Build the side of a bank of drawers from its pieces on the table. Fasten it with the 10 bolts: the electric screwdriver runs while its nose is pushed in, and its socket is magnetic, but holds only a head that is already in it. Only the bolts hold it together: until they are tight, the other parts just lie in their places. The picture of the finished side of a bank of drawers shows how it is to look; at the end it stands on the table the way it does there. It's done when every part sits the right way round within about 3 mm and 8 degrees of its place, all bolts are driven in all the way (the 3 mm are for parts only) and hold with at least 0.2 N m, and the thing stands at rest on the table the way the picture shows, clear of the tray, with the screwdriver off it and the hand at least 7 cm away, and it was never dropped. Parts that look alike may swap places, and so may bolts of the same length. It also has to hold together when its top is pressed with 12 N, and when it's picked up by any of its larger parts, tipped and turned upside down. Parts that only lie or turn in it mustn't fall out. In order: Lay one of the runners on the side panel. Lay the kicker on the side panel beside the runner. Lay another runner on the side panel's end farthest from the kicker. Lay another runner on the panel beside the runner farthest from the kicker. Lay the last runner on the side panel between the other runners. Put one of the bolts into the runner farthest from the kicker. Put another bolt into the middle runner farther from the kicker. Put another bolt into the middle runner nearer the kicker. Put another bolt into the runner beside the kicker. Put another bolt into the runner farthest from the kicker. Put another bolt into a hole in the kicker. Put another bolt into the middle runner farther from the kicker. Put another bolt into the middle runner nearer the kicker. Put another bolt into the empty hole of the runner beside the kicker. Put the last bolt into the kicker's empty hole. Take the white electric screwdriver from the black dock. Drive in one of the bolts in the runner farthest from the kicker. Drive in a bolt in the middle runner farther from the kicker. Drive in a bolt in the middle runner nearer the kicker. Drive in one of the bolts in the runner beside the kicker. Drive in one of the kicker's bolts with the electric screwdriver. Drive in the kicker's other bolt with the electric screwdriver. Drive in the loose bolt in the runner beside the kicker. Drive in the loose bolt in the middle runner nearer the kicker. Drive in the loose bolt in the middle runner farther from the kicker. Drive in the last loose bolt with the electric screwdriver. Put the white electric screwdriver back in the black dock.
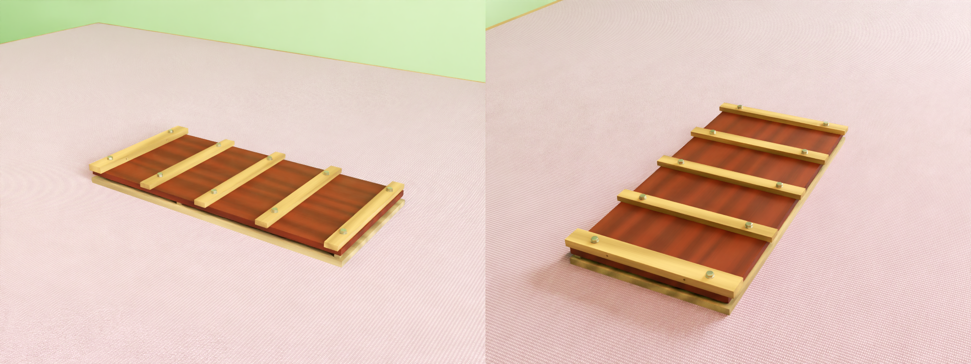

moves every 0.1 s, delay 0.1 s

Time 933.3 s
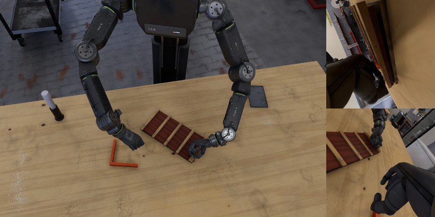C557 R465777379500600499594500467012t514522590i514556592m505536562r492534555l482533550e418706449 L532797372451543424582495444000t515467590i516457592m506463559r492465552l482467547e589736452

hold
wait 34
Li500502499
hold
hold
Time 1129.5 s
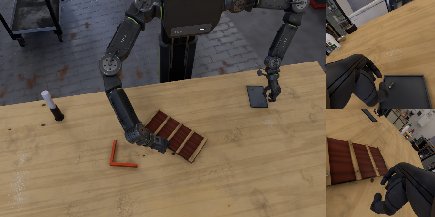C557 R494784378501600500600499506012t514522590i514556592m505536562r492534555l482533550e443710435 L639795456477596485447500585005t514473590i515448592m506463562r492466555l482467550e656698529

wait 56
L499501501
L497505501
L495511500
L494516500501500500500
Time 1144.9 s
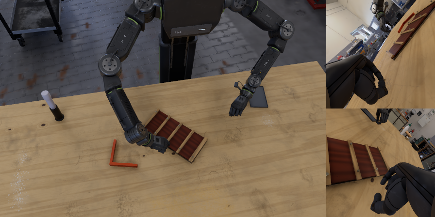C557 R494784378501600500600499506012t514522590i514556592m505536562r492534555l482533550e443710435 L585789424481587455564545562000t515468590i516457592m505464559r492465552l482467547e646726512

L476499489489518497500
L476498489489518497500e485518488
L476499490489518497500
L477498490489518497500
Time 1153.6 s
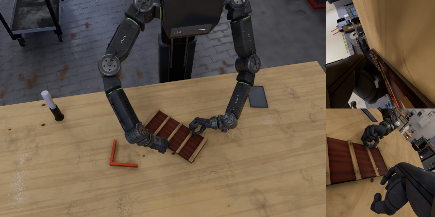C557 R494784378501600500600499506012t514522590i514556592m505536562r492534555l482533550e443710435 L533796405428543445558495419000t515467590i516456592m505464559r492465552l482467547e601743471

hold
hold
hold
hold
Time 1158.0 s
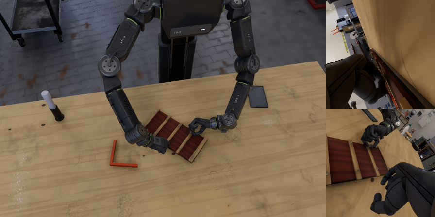C557 R494785378501600500600499506012t514522590i514556592m505536562r492534555l482533550e443711435 L533797405428543445558495419000t515467590i516456592m505464559r492465552l482467547e600743471

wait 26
Lt500499499
hold
hold
hold
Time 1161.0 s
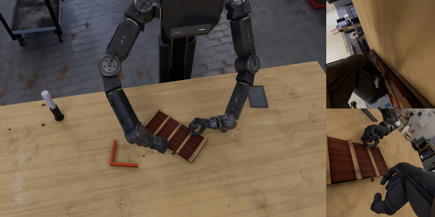C557 R494785378501600500600499506012t514522590i514556592m505536562r492534555l482533550e443711435 L533797405428543445558495419000t515467590i516456592m505464559r492465552l482467547e600743471

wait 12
Lt500499500
hold
hold
hold
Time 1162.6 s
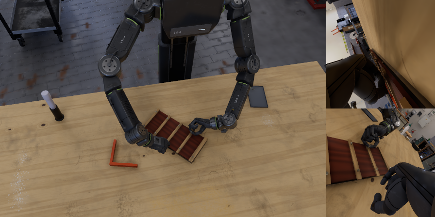C557 R494785378501600500600499506012t514522590i514556592m505536562r492534555l482533550e443711435 L533797405428543445558495419000t515467590i516456592m505464559r492465552l482467547e600743471

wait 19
B500501499
B500502498
hold
hold
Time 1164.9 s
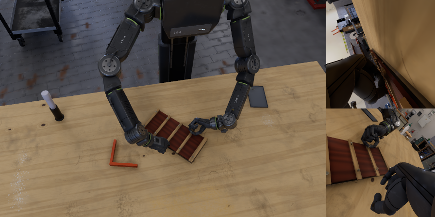C557 R494785378501600500600499506012t514522590i514556592m505536562r492534555l482533550e443711435 L532797405428543446558495419000t515467590i516456592m505464559r492465552l482467547e601743471

hold
hold
R500499501
hold
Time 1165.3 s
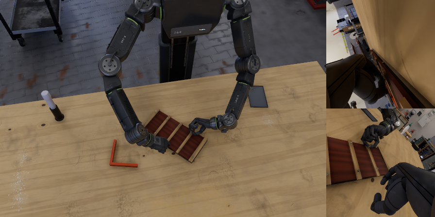C557 R494785378501600500600499506012t514522590i514556592m505536562r492534555l482533550e443711435 L533797405428543446558495419000t515467590i516456592m505464559r492465552l482467547e601743471

hold
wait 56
B500501499
hold
hold
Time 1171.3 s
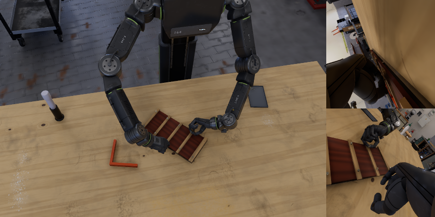C557 R494785378501600500600499506012t514522590i514556592m505536562r492534555l482533550e443711435 L533797405428543446558495419000t515467590i516456592m505464559r492465552l482467547e601743471

hold
hold
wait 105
R501500501 L500500501
hold
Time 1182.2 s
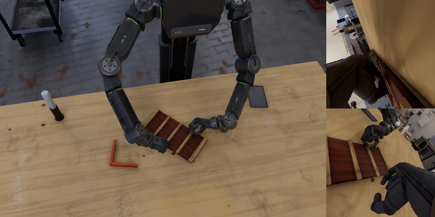C557 R494785378501600500600499506012t514522590i514556592m505536562r492534555l482533550e443711435 L533797405428543446558495419000t515467590i516456592m505464559r492465552l482467547e601743471

hold
hold
R500499502
hold
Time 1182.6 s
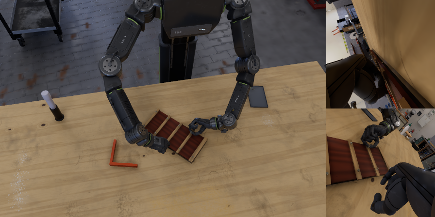C557 R494785378501600500600499506012t514522590i514556592m505536562r492534555l482533550e443711435 L533797405428543446558495419000t515467590i516457592m505464559r492465552l482467548e601743471

hold
hold
hold
hold
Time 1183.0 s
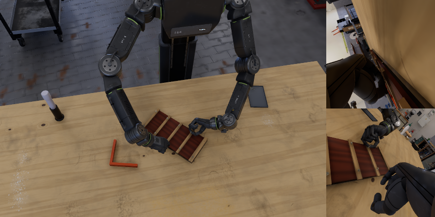C557 R494785378501600500600499506012t514522590i514556592m505536562r492534555l482533550e443711435 L532797405428543446558495419000t515467590i516457592m505463559r492465552l482467548e601743471

hold
hold
hold
hold
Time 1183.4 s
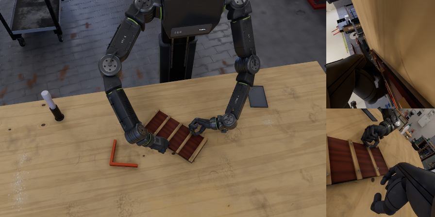C557 R494785378501600500600499506012t514522590i514556592m505536562r492534555l482533550e443711435 L532797405428543446558495419000t515467590i516457592m505463559r492465552l482467548e601743471

hold
hold
hold
hold
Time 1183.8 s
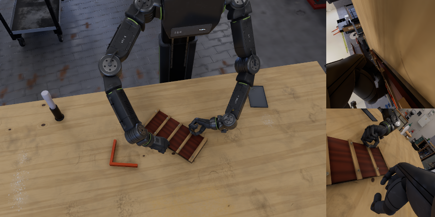C557 R494785378501600500600499506012t514522590i514556592m505536562r492534555l482533550e443711435 L533797405428543446558495419000t515467590i516457592m505463559r492465552l482467548e601743471

hold
hold
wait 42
B500500501
B500499502
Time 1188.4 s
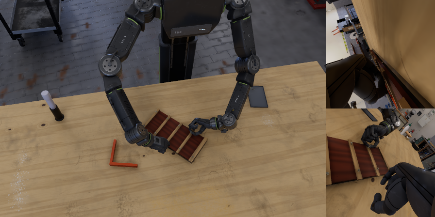C557 R494785378501600500600499506012t514522590i514556592m505536562r492534555l482533550e443711435 L533797405428543446558495419000t515467590i516457592m505463559r492465552l482467548e601743471

hold
hold
hold
hold
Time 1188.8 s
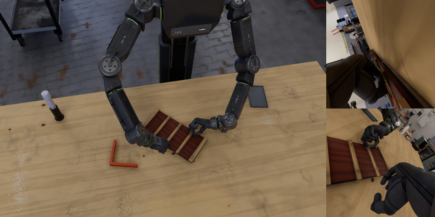C557 R494785378501600500600499506012t514522590i514556592m505536562r492534555l482533550e443711435 L533797405428543446558495419000t515467590i516457592m505463559r492465552l482467548e601743471

hold
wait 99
Li500501500
Lt500501500i500499500
hold
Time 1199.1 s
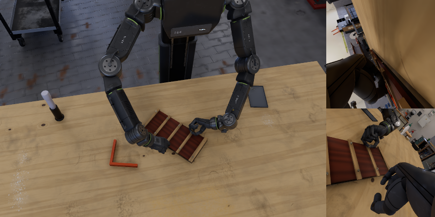C557 R494785378501600500600499506012t514522590i514556592m505536562r492534555l482533550e443711435 L533797405428543446558495419000t515467590i516457592m505463559r492465552l482467548e601743471

Lt500502500i500498500
Lt500506500i499492500m500500501r500500501l500500501
Lt500505500i499493500m500500502r500501502l500500502
Lm500500502r500501503
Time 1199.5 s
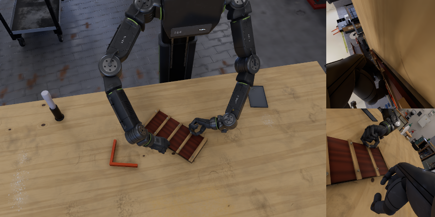C557 R494785378501600500600499506012t514522590i514556592m505536562r492534555l482533550e443711435 L533797405428543446558495419000t515469590i516453592m505463560r492465552l482467548e601743471

Lm500500502
hold
hold
hold
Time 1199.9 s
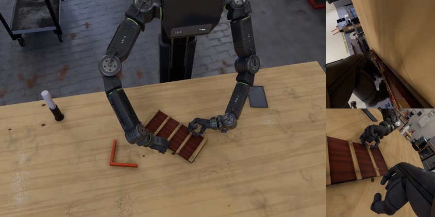C557 R494785378501600500600499506012t514522590i514556592m505536562r492534555l482533550e443711435 L533797405428543446558495419005t515473590i515449592m505464562r492466555l482467549e601743471

hold
hold
hold
Ll500500501
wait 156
L500497501
L500493502
